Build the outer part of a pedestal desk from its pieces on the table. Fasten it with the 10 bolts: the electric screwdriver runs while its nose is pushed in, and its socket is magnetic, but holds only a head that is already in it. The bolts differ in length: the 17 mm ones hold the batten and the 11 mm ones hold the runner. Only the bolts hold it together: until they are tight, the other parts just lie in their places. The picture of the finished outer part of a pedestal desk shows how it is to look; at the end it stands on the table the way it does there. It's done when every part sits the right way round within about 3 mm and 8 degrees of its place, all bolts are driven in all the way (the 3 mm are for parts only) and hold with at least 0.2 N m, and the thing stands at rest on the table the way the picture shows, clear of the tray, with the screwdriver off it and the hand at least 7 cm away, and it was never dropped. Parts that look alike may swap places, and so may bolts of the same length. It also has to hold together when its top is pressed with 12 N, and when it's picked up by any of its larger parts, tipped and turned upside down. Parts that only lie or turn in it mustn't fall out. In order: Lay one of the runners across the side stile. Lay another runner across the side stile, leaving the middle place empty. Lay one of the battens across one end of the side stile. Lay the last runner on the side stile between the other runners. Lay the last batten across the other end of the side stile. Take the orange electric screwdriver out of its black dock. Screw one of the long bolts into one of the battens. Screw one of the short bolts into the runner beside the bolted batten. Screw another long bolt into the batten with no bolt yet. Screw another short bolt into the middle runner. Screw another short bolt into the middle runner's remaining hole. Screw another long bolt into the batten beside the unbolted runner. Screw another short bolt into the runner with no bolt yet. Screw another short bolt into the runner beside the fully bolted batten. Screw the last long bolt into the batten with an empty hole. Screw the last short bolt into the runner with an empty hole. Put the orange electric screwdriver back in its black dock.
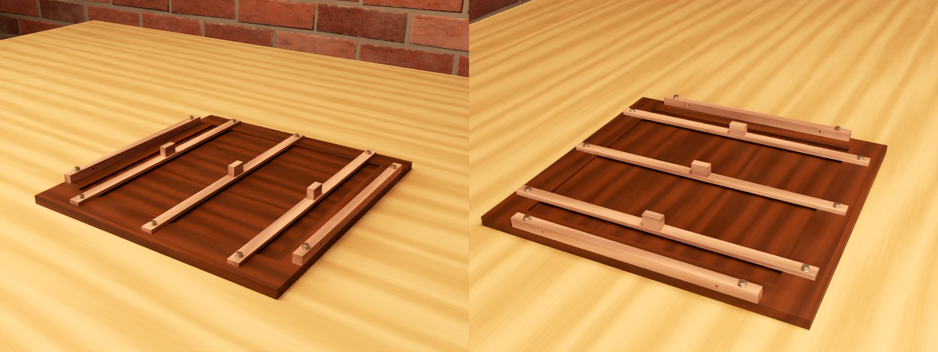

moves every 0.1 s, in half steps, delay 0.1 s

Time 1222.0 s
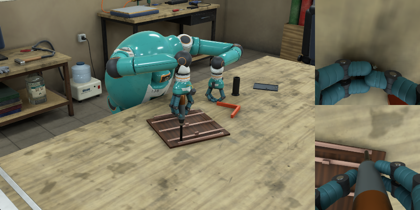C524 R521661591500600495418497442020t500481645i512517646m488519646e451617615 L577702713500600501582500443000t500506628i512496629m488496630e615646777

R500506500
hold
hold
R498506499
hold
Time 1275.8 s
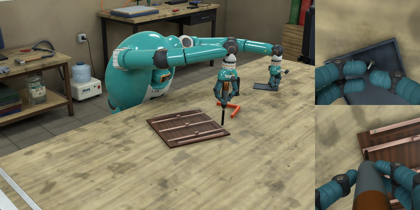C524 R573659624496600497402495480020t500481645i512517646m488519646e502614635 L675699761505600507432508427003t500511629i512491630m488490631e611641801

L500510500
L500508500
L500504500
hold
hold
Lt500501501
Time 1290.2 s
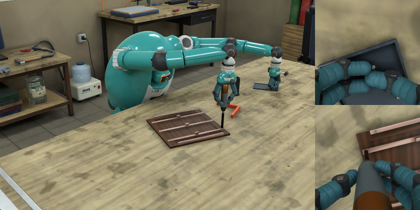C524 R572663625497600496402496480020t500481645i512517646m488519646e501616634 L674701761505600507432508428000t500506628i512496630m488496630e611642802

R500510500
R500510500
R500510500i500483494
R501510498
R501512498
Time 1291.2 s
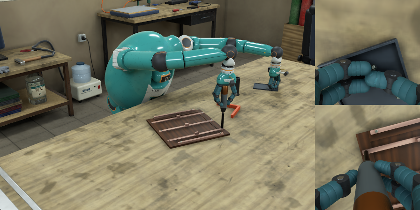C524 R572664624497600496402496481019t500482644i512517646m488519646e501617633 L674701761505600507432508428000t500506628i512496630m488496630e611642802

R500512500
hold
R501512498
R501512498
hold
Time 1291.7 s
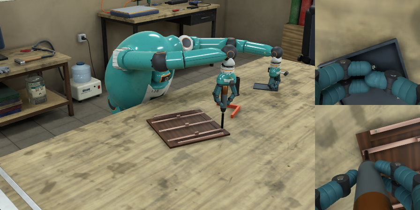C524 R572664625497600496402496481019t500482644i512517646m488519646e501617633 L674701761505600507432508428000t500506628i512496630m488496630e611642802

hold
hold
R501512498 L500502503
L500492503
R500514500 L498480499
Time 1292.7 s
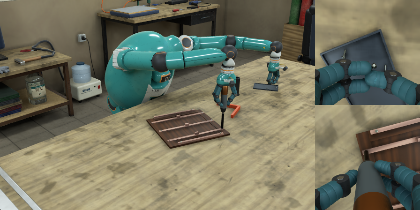C524 R572664625497600496402496481019t500482644i512517646m488519646e501617633 L670692759502600503429504430000t500506629i512496630m488496630e611638804

L441472455483514517500
L433472449481516519500e497488508
R500514500e500510497 L429472444480518520500i500501499
L424472445479518522500
L418474446479520522500
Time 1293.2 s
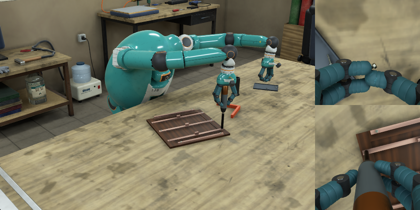C524 R572664625497600495402496481019t500482644i512517646m488519646e501617633 L652684745485598488421481442000t500506629i512496630m488496631e610635806

Rt500522490i500482493 L422468444476518520500
L423472442476518520500e499502502
L425478443476518520500
L428482443476518520500
R501514498 L423486442474516518500
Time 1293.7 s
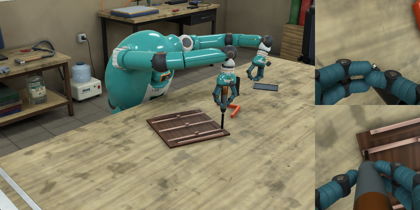C524 R572665625497600495402496481019t500482644i512517646m488519646e501617633 L630676730465589473418456463000t500506629i512496630m488496631e610636807

R501514498 L422484441473516517500
L423488439473516517500
L424490438471514516500
L421494438471512516500
L420496440471512516500
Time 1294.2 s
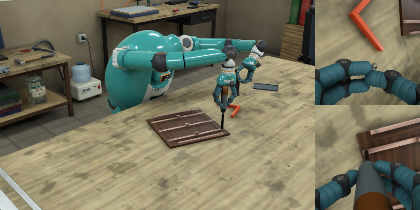C524 R572665625497600496402496481019t500482644i512517646m488519646e501617633 L608672714446574459423437489000t500506629i512496630m488496631e610646804

L419496438469512515500
Ri500483493 L421496438471512513500
L423496436471512513500e497554463
L427494437471512513500
L437496444473510513500
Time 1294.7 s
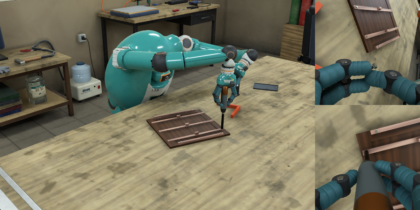C524 R572665625497600496402496480020t500482644i512517646m488519646e501618633 L585670697432552449432428517000t500506629i512496630m488496631e609660797

L446496456479508509500
L461500472485506507500
R498514499 L477500484491504506500
L490502493
hold
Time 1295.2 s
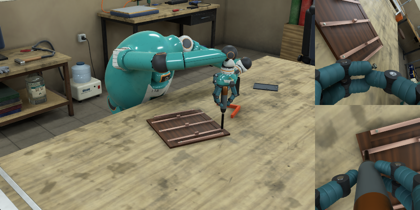C524 R572665625497600496402496481020t500482644i512517646m488519646e501618633 L572669686424537446440427534000t500506629i512496630m488496631e606671788

hold
hold
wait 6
R498512496504500498500t500521491i500484494m500481493
R491510491506500495500t500520492m500482494
R482506484511500485500t500519492i500485495m500483494
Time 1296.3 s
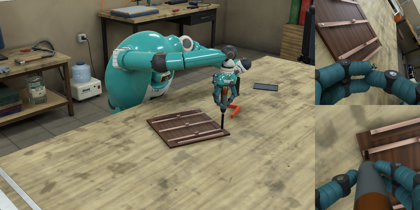C524 R572665624498600496402497481020t500482644i512517646m488519646e500618632 L571669686424537446441427534000t500506629i512496630m488496631e606671788

R472504477516500477500t500518492i500486495
R464508471523500472500t500518493m500484495
R461512469523500468500
R462516467523500468500t500517493i500487495
R463520469522500469500
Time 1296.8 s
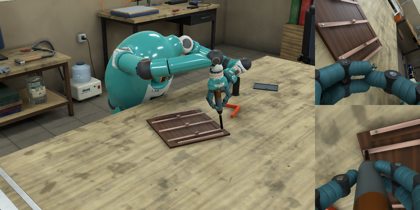C524 R565665619519597512404521482020t500481645i512517646m488520646e481623621 L571669686424537446441427534000t500506629i512496630m488496631e606671788

R470514476519500474500
R479504485514500481500
R488482499508498489500
R493454513502498494500
R493438534496494495500
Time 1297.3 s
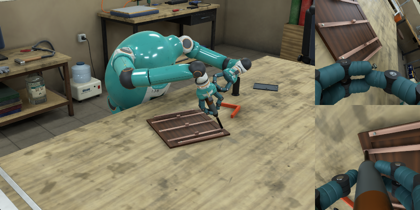C524 R558666614538589526410542487020t500481645i512517646m488520647e465629615 L571669686424537446441427534000t500506629i512496630m488496631e606671788

R490438555494492495500
R484438570492490494500
R482440579490488493500e480466500
R483440581490486493500
R486442581492486494500
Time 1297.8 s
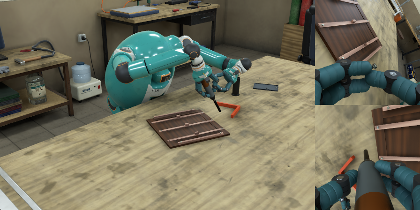C524 R555650630541588523414546477020t500481645i512517646m488520647e460622615 L571669686424537446441427534000t500506629i512496630m488496631e606671788

R487444579492488494500
R487448579490488493500
R485450583490488493500
R484452587490486493500
R485456585492486494500
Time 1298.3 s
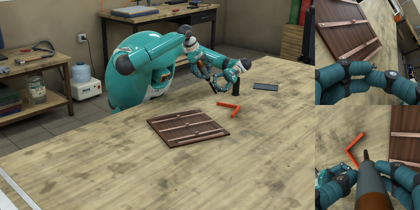C524 R552635652545587520421549462020t500481645i512517646m488520647e462614617 L571669686424537446441427534000t500506629i512496630m488496631e606671788

R488462585492488494500e525464516
R494476577494490495500
R501494567494492495500
R505508544
R506518519500498500500
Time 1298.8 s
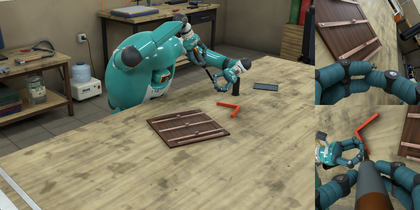C524 R550628674547586517428549451020t500481645i512517646m488520647e469606620 L571669686424537446441427534000t500506629i512496630m488496631e607671788

R504514505500498500500i500487496
R502506501
hold
hold
Ri500487495
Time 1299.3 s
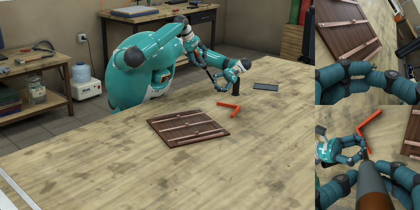C524 R551630676547586517429549449020t500481645i512517647m488520647e471607620 L571669686424537446441427534000t500506629i512496630m488496631e607671788

hold
hold
Rm500484494
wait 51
Rm500483493
hold
hold
Rt500516494
hold
hold
Rm500484494
Rt500517493
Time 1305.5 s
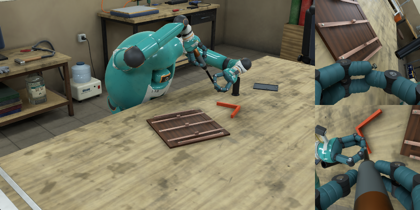C524 R551630676547586517429549449020t500481645i512517646m488519647e470607620 L571669686424537446441427534000t500506629i512496630m488496631e607671788

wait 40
R503498502499500504500
R508496503498498506500
R517496507496496512500
R526498509493496517500
R531498508494496518500
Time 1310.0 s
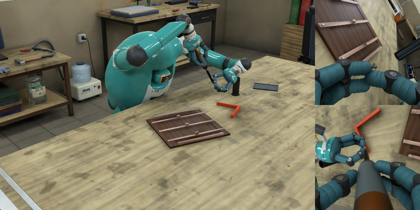C524 R552630677544588517428546448020t500481645i512517646m488519647e475606622 L571669686424537446441427534000t500506629i512496630m488496631e607671788

R530496507494494518500
R524498505494496515500
R516498505496498509500
R508498503
R502498501499500502500
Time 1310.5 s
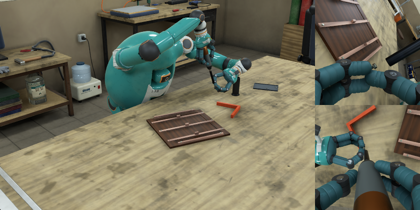C524 R559630679528595514424531443020t500481645i512517646m488519647e487603629 L571669686424537446441427534000t500506629i512496630m488496631e607671788

hold
Ri500488496
hold
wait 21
L497500500
L492498501
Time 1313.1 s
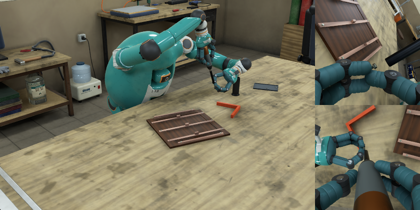C524 R559630679527595513424530443020t500481645i512517646m488519647e488602629 L571669686424537446441427534000t500506629i512496630m488496631e607671788

L486496502
R500498500 L490494500
L496492499
L498492499
L500494500
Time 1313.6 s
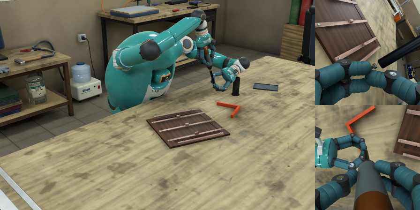C524 R560630679527595513424530443020t500481645i512517646m488519647e488602630 L569668686424537446441427534000t500506629i512496630m488496631e607671788

L500496500
L500496500
L499496502
L499498504
L499500502
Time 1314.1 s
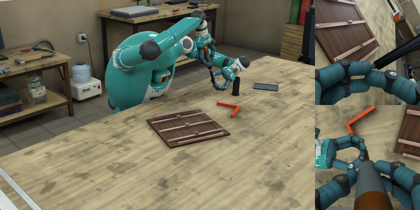C524 R560630679527595513424530443020t500481645i512517646m488519647e488602630 L569667686424537446441427534000t500506629i512496630m488496631e607670788

L497500498
L496500495
L501500496
L505498496
hold
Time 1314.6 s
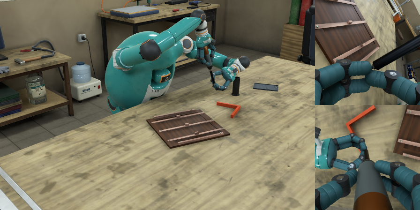C524 R559630679527595513424530443020t500481645i512517646m488519647e488602630 L569667686424537446441427534000t500506629i512496630m488496631e607671787

L500498503
L499498504
hold
L498500499
L498500499
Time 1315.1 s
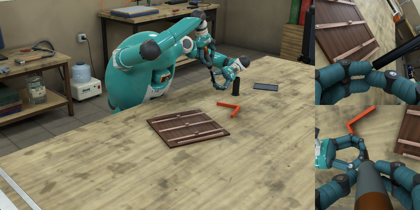C524 R560630679527595513424530443020t500481645i512517646m488519647e488602630 L569666686424537446441427534000t500506629i512496630m488496631e607670788

hold
L502502501
L502506501
L503512502
L503514502
L505512504
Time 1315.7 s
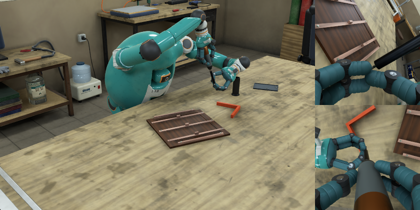C524 R560630679527595513424530443020t500481645i512517646m488519647e488602629 L569667686424537446441427534000t500506629i512496630m488496631e607671788

L503510502
L503506500
L504504495
hold
L501500498
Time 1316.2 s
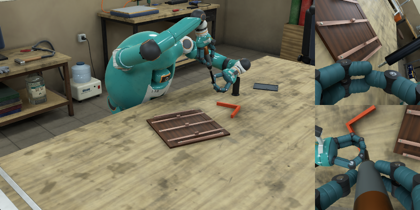C524 R559630679527595513424530443020t500481645i512517646m488519647e488602630 L570670686424537446441427534000t500506629i512497630m488496631e606672788

hold
hold
hold
hold
hold
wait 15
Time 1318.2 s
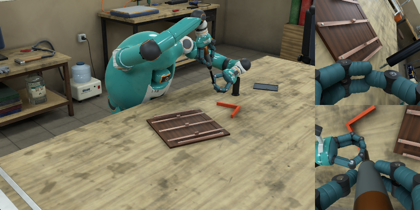C524 R560630679527595513424530443020t500481645i512517646m488519647e488602630 L571670686424537446441427534000t500506629i512497630m488496631e606672788

hold
hold
hold
hold
hold
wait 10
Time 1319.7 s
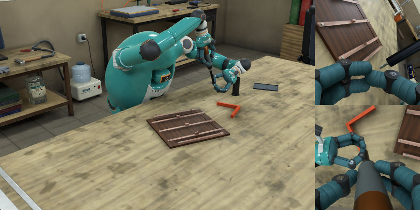C524 R560630679527595513424530443020t500481645i512517646m488519647e488602630 L571670686424537446441427534000t500506629i512497630m488496631e606672788

hold
hold
hold
hold
hold
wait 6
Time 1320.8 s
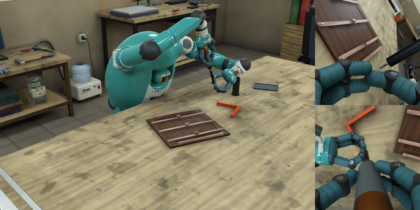C524 R560630679527595513424530443020t500481645i512517646m488519647e488602630 L571670686424537446441427534000t500506629i512497630m488496631e606672788

hold
hold
hold
hold
hold
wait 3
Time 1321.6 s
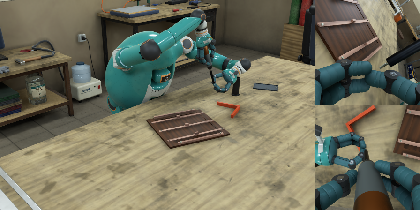C524 R560630679527595513424530443020t500481645i512517646m488519647e488602630 L571670686424537446441427534000t500506629i512497630m488496631e606672788

hold
hold
hold
hold
hold
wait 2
